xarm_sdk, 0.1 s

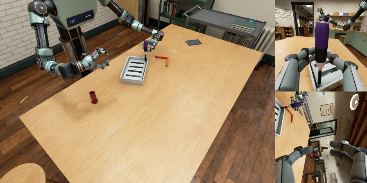R 584 -155 364, 35 94 4, 11 -8 99, 40, tips 0 -29 129, 12 28 131, -12 28 131. L 492 313 166, 12 -99 -5, -99 -12 -1, 24, tips 0 21 145, 12 -21 146, -12 -21 146. Base. Camera 1213 -624 877, -46 52 -72, 76 65 -1
right.set_servo_cartesian([583.7, -154.5, 364.1, 87.8, -7.6, 159.8])
right.set_gripper_position(270)
right.move_thumb(0.0, -29.2, 129.2)
right.move_index(11.5, 27.9, 130.5)
right.move_middle(-11.5, 28.1, 130.7)
left.set_servo_cartesian([491.6, 313.4, 166.0, -174.5, -87.0, -88.8])
left.set_gripper_position(163)
left.move_thumb(0.0, 20.5, 145.3)
left.move_index(11.5, -20.9, 146.2)
left.move_middle(-11.5, -20.7, 145.9)
base.move(0.0, 0.0, 0.0)

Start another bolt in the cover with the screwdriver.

right.set_servo_cartesian([583.5, -154.7, 364.2, 87.7, -7.6, 159.8])
right.set_gripper_position(273)
right.move_thumb(0.0, -29.2, 129.1)
right.move_middle(-11.5, 28.2, 130.6)
left.set_servo_cartesian([491.3, 314.1, 163.7, -174.2, -87.0, -89.2])
left.set_gripper_position(66)
left.move_thumb(0.0, -2.5, 136.1)
left.move_index(11.5, -3.0, 139.3)
left.move_middle(-11.5, -2.7, 139.0)
base.move(0.0, 0.2, 0.0)
